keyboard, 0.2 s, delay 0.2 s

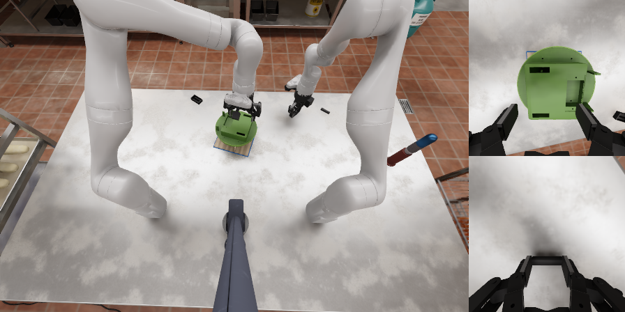R 309 773 637, 0 100 0, 75 0 67, 47. L 30 634 497, -1 100 0, -95 0 31, 85. Camera 805, 0 90 44, 100 0 0

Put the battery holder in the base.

R> x10 L> a21 f2 w22 q7 x58
